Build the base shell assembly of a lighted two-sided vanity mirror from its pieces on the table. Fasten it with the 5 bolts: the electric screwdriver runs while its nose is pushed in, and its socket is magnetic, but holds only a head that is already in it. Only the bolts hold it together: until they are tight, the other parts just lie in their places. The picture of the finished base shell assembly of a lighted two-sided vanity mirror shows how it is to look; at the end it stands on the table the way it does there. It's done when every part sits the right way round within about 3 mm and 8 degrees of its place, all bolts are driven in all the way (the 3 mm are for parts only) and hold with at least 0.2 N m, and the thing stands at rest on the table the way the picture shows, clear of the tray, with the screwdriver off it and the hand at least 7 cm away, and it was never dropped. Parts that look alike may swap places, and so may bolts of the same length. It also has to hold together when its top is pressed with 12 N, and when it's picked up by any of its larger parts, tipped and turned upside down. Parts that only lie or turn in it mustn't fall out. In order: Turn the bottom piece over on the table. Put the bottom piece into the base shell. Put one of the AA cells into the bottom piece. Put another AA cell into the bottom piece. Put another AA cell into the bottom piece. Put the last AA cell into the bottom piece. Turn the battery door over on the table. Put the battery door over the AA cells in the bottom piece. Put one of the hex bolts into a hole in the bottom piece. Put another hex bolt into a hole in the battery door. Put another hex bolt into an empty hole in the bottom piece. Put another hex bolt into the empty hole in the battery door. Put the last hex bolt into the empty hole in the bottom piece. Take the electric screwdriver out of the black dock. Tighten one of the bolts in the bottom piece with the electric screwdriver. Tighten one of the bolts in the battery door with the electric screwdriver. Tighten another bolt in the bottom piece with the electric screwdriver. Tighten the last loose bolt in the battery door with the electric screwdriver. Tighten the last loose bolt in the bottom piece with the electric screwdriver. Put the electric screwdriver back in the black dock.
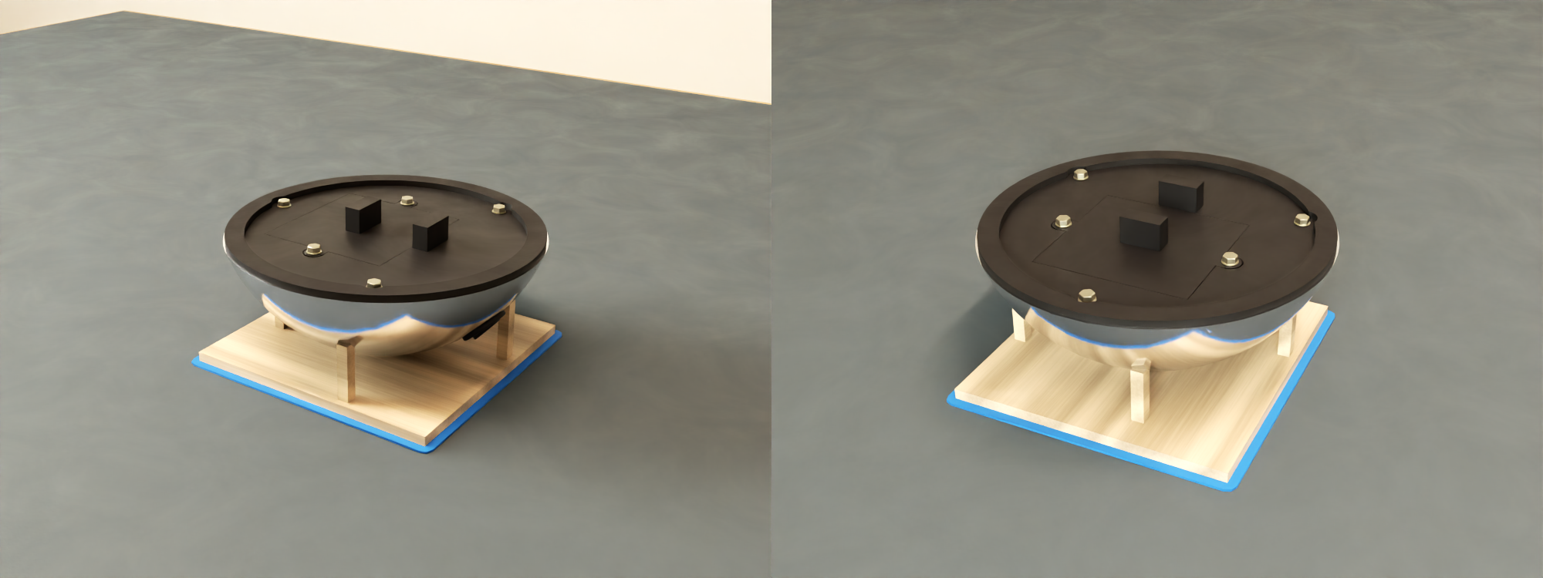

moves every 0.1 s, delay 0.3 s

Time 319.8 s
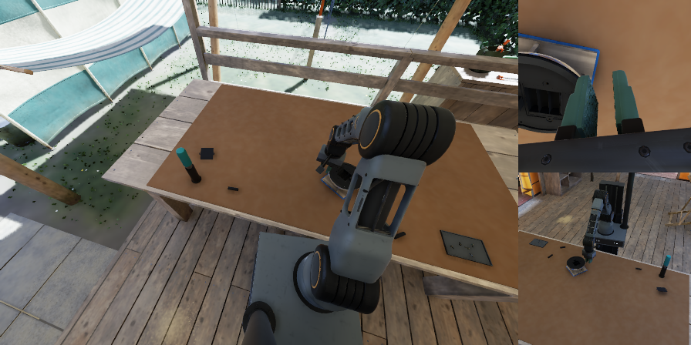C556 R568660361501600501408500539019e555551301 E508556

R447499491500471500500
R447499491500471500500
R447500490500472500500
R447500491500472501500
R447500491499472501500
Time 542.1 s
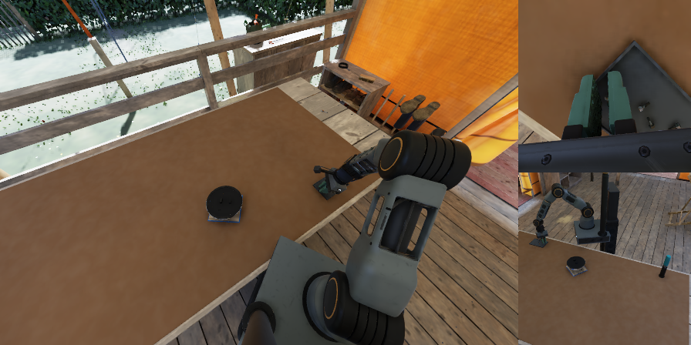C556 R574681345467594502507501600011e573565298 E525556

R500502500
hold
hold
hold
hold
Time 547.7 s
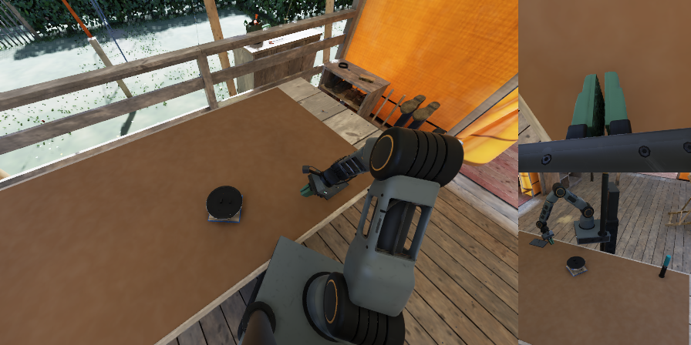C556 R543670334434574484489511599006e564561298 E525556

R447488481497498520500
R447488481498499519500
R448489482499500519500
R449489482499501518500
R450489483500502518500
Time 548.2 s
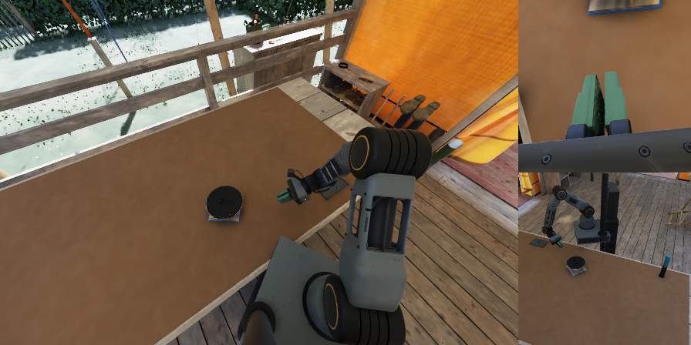C556 R516664324414546477479511597006e554564302 E525556

R449488483500502517500
R450489484501503516500
R451490484501505515500
R457492485501505513500
R465495488501505510500
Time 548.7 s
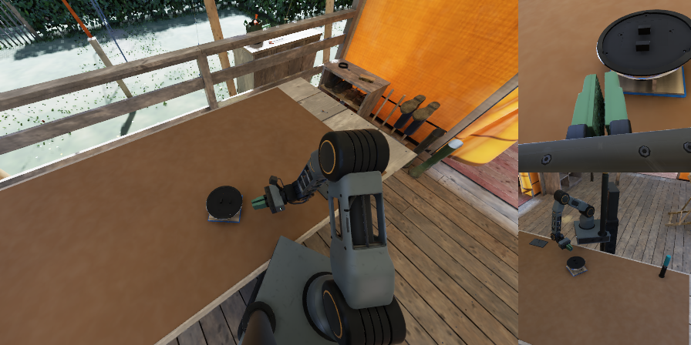C556 R489658316404518478479505598006e539568304 E525556

R478504492501503506500
R490512496501502503500
R498512499
R500508499
R500504499
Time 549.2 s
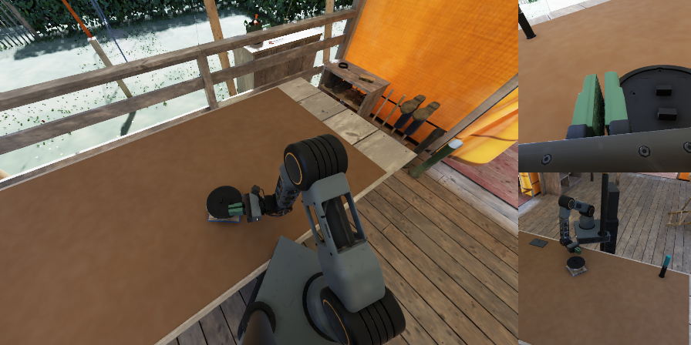C556 R472656310401501485485500599006e526573304 E525556

hold
hold
hold
hold
hold
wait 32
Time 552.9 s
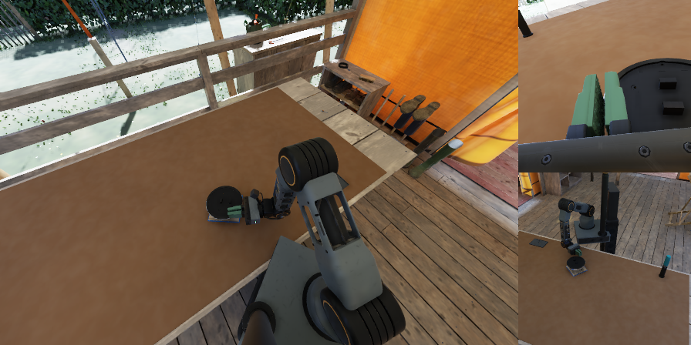C556 R471659309401501486486499599006e525575304 E525556

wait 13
R500500502
R499501504
R498502505
R498502505499501500500
R498503504
R499504503
R500504501
R500503500
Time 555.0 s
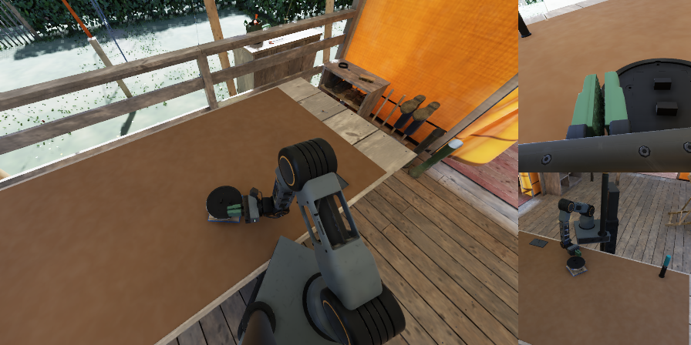C556 R471660311401500486486500599006e525576305 E525556

R500503500
R500503500
R501504500
R502504499
R501504500
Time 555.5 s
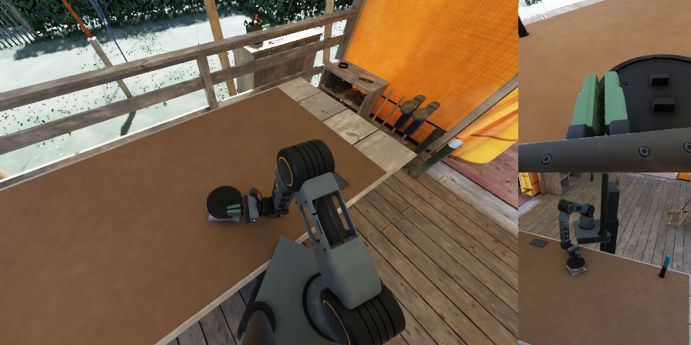C556 R470662312401500487487500599006e525578306 E525556

hold
hold
hold
hold
hold
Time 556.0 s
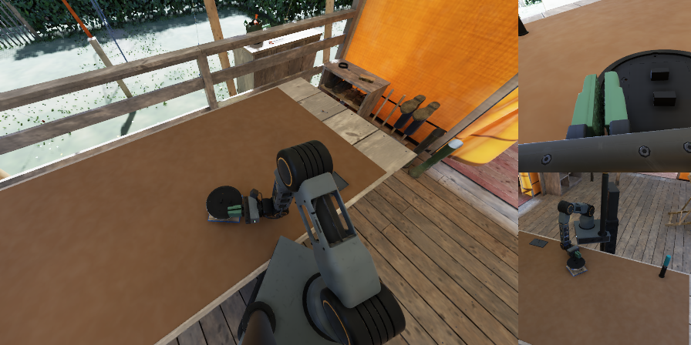C556 R471663312401501487487500599006e525579307 E525556

hold
hold
R500500500500500500518
hold
hold
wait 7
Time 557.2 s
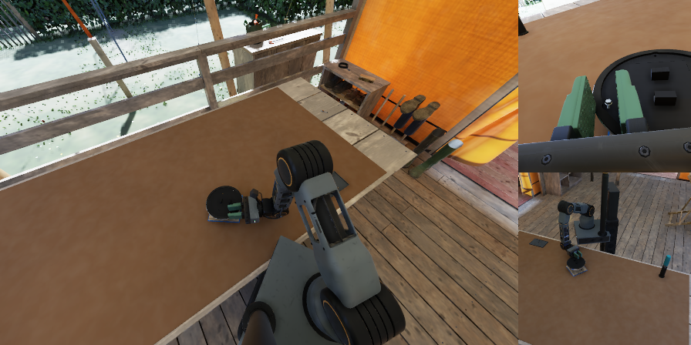C556 R471663312401501487487500599024e525579307 E525556

hold
hold
hold
hold
hold
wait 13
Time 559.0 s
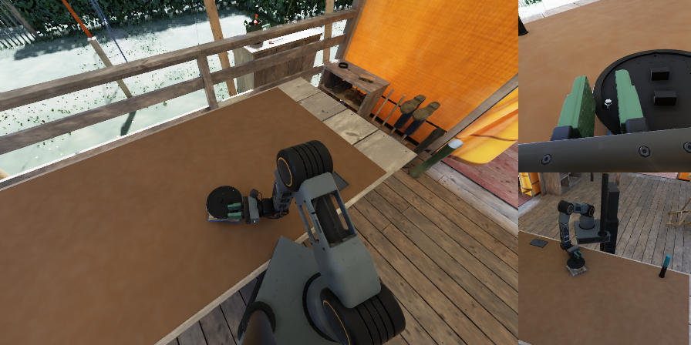C556 R471663312401501487487500599024e525579307 E525556

hold
hold
hold
hold
hold
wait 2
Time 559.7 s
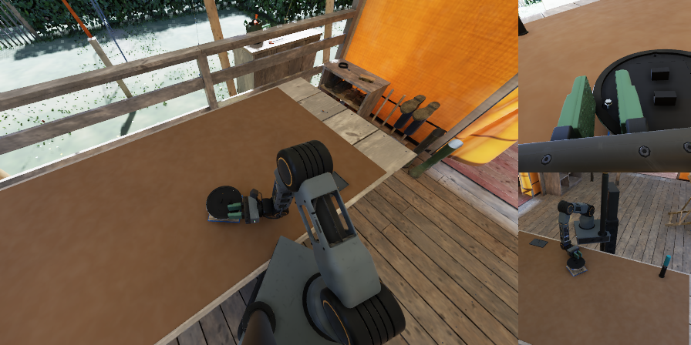C556 R471663312401501487487500599024e525579307 E525556

hold
hold
hold
hold
hold
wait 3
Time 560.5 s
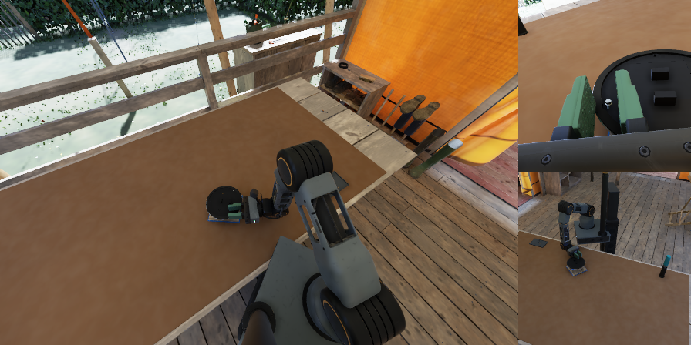C556 R471663312401501487487500599024e525579307 E525556

hold
hold
hold
hold
hold
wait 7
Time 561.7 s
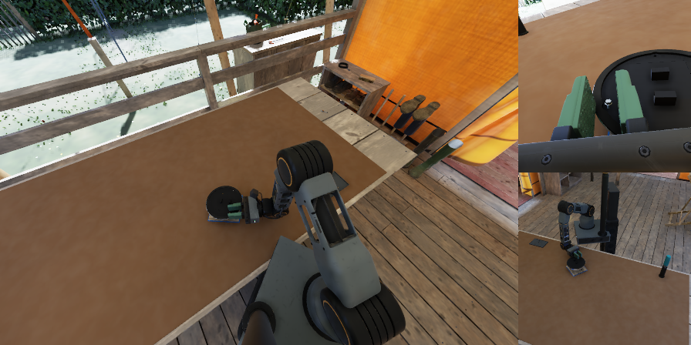C556 R471663312401501487487500599024e525579307 E525556

hold
hold
hold
hold
hold
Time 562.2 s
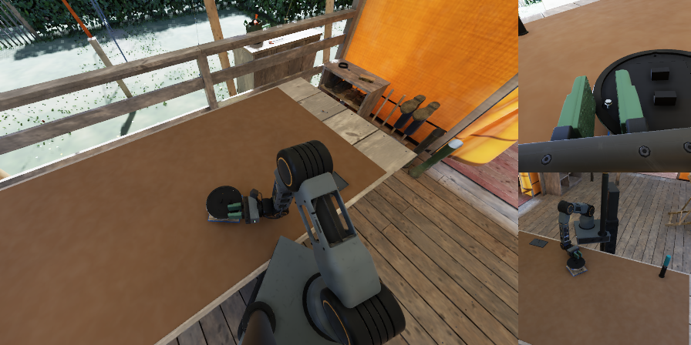C556 R471663312401501487487500599024e525579307 E525556

hold
hold
hold
hold
hold
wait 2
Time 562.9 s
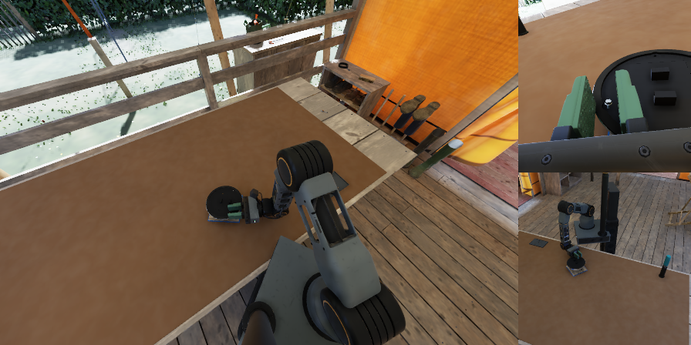C556 R471663312401501487487500599024e525579307 E525556

hold
hold
hold
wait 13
R501498500
R502490501
